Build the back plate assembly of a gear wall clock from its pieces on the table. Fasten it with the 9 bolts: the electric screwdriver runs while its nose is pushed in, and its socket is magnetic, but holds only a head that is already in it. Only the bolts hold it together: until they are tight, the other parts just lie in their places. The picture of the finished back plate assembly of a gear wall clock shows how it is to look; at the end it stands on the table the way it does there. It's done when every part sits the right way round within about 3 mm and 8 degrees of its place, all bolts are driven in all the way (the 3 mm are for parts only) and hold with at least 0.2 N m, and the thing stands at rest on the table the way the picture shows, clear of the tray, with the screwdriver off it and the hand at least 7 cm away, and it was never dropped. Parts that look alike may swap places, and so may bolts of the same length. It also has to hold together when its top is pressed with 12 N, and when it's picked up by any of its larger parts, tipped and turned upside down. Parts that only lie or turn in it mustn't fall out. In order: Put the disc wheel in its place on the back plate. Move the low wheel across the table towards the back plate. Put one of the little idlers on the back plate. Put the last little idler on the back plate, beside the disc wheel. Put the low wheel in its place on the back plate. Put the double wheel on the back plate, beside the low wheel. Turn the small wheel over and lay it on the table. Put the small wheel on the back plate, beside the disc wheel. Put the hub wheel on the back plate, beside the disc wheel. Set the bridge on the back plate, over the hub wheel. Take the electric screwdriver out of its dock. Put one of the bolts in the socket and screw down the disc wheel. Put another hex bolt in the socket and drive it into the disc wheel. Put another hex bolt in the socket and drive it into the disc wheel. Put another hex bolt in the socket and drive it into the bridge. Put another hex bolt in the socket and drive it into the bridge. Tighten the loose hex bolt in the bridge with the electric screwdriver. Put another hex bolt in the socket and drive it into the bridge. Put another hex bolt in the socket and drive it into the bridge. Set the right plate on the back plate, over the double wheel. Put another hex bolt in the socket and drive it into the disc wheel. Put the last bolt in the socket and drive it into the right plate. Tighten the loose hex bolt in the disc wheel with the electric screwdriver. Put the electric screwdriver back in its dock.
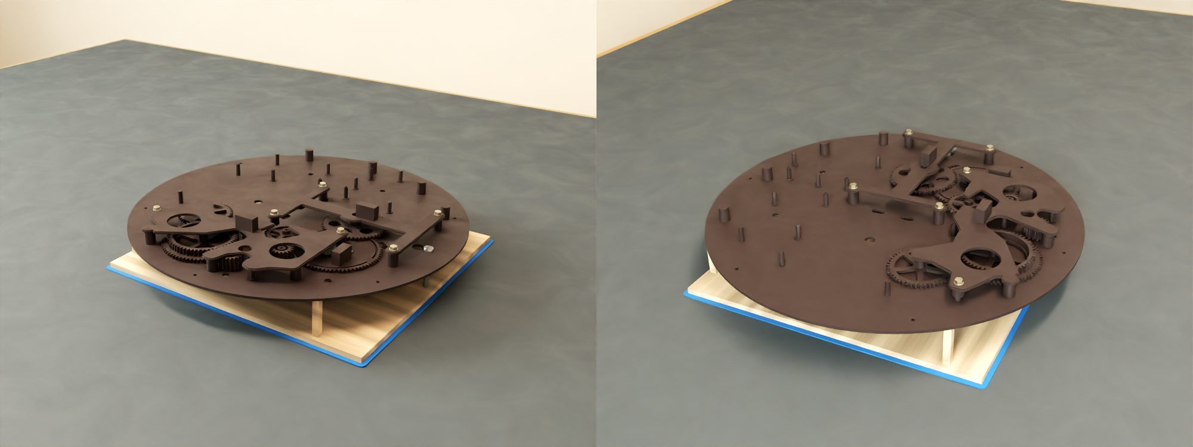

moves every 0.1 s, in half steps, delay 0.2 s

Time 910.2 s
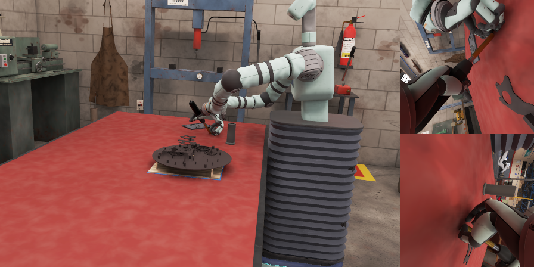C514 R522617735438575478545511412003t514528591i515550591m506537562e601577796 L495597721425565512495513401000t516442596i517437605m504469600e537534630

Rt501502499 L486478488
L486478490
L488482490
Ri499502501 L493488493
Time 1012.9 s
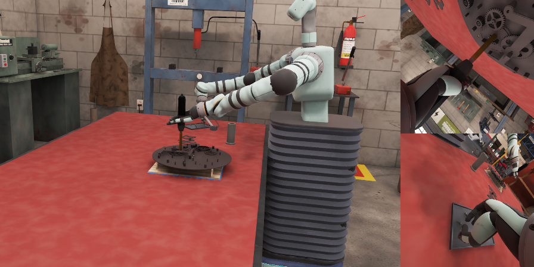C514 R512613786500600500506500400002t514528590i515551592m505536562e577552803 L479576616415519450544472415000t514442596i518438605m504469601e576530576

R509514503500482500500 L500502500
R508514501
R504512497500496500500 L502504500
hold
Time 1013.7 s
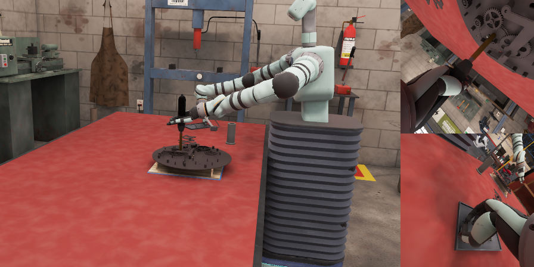C514 R513618786500600500516500401002t514528590i515551592m505536562e575553799 L479576616415518450544473415000t514442596i517438605m504469601e576530576

R502498498 L502504500
R502500498t501503499i501497499m500500499
Rt501505498i501495498m500500497
Rt501506497i501495497
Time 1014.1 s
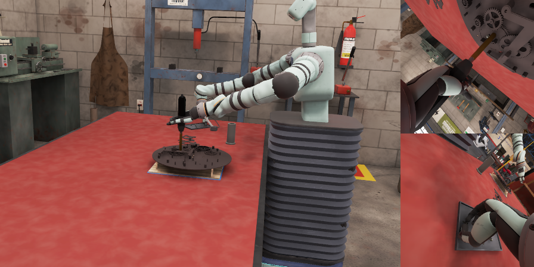C514 R513618786500600500515500401001t515529590i515550591m505536562e575553799 L479577616415518450544473415000t514442596i518438605m504469601e576530576

Ri500496498m500500497
Rt500503499i500497499m500500497
R502498500
Rt500503499m500500497
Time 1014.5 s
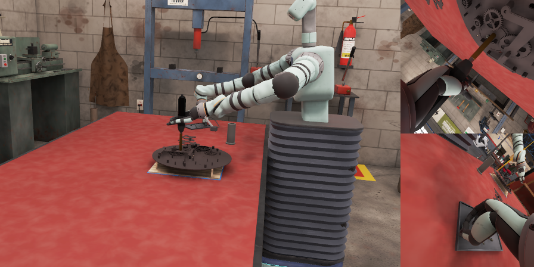C514 R513618786500600500515500401000t515534588i516546589m505536559e575553799 L479577616415518450544473415000t514442596i518438605m504469601e576530576

Rt500504499i501496499
Rm500500497
hold
Rm500501498 L502504502
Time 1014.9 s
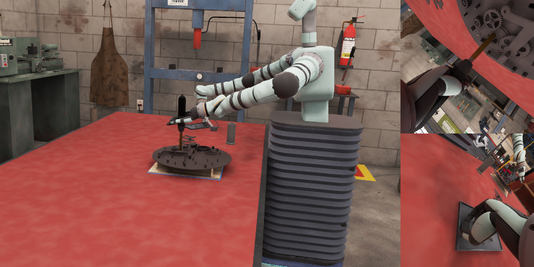C514 R513618786500600500515500401000t515534589i516545590m505536555e575553799 L479577616415518450544473415000t514442596i518438605m504469601e576530576

Rt500504498
Ri500496498m500501499
hold
hold
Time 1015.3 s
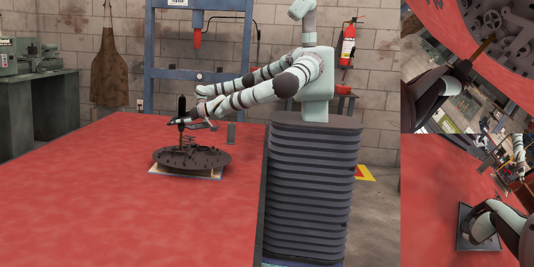C514 R513618786500600500515500401000t515534589i516545591m505537553e575553799 L479577616415518450544473415000t514442596i518438605m504469601e576530576

hold
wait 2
L502494500
L502484500
L502480500
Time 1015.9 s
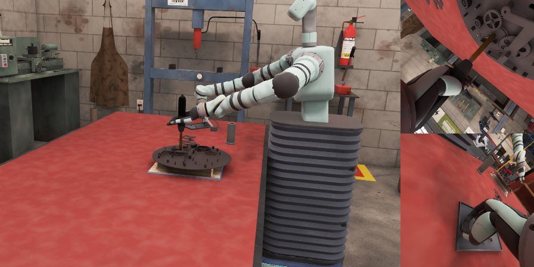C514 R513618786500600500515500401000t515534589i516545591m505538553e575553799 L479577616415518450544473415000t514442596i518438605m504469601e576530575

L500474502
L503478504
hold
hold
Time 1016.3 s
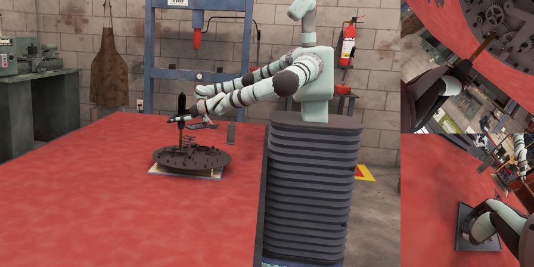C514 R513618786500600500516500401000t515534589i516545591m505538553e575553799 L478573616415518450544472415000t515442596i518438605m504469601e577527575

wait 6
Lt504478482
Lm501506496
hold
Lt504477481i499508499
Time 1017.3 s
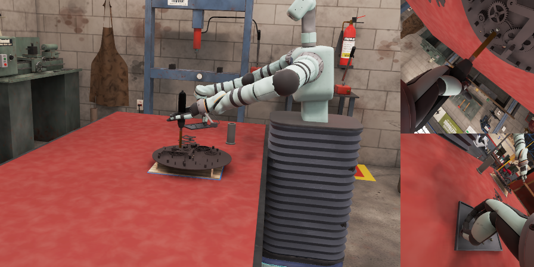C514 R513618786500600500515500401000t515534589i516545591m505538553e575553799 L479573616415517450544473415000t515442596i518438605m504469601e577527575

Lm501505497
hold
hold
hold
Rt501504498
hold
hold
Lt504477480
hold
hold
hold
Li500509499
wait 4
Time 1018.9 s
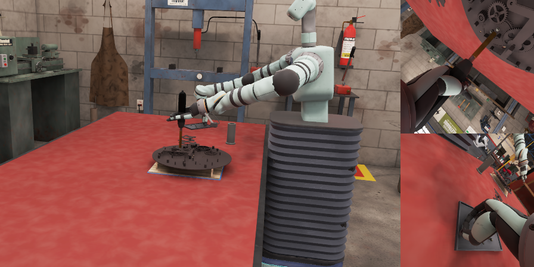C514 R513618786500600500515500401000t515534589i516545591m505538553e575553799 L479573616415517450544472415000t515442596i517438605m504468601e577527575

hold
hold
hold
Lm500504498
hold
hold
Lt504478481m501505497
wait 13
Lm501506497
hold
hold
Lm501506496
hold
hold
hold
hold
Lm501505497
hold
hold
hold
hold
hold
hold
Lt503478482
hold
hold
Lt504477481
Li500508499
hold
Ri501495497
hold
Rt501504499
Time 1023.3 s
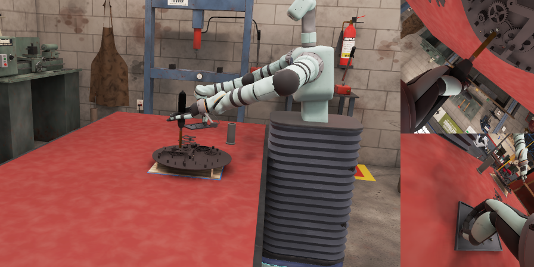C514 R513618786500600500515500401000t515534589i516545590m505538553e575553799 L479573616415517450544472415000t515443596i517438605m504469601e577527575

hold
hold
hold
hold
hold
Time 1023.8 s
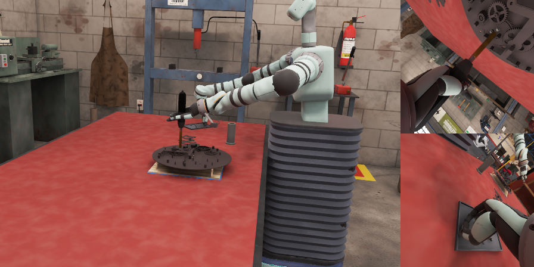C514 R513618786500600500515500401000t515534589i516545590m505538553e575553799 L479573616415517450544472415000t515443596i517438605m504469601e577527575

Lm500504498
hold
R504492499 L503486506t504477480
R504482499500500502500 L504468512502500498500m501505497
R505476493501498506500t500504498 L505464528503502495500
R509476480500494512500 L508476547507506493500m501506496
R512482464499490518500 L511488563512510490500t503478481
